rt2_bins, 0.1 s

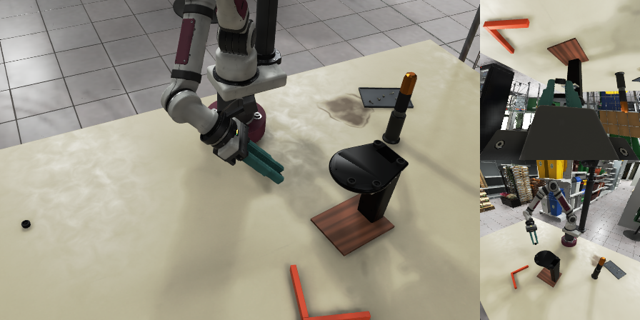R 368 -81 194, 36 66 -66, -88 48 0, 18. Camera 937 -445 871, -65 32 -69, 42 91 2

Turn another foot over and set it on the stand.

0 130 137 135 139 122 130 212
